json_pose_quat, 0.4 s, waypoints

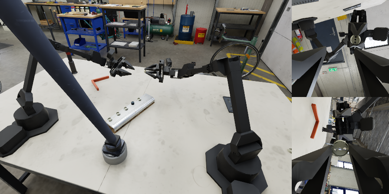R 470 -12 163, -2 100 -2, -26 1 96, 22. L 444 76 160, -15 -98 -10, 94 -17 30, 40. Camera -310 -211 571, 77 20 -60, 26 -97 1
{"right": {"position": [0.470, -0.012, 0.163], "rotation": [0.087, -0.101, 0.706, 0.696], "gripper": 0.022}, "left": {"position": [0.444, 0.076, 0.160], "rotation": [0.510, 0.629, 0.393, -0.435], "gripper": 0.040}}

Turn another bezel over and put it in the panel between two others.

{"right": {"position": [0.471, -0.012, 0.163], "rotation": [0.089, -0.098, 0.704, 0.697], "gripper": 0.021}, "left": {"position": [0.470, 0.054, 0.167], "rotation": [0.560, 0.560, 0.431, -0.433]}}
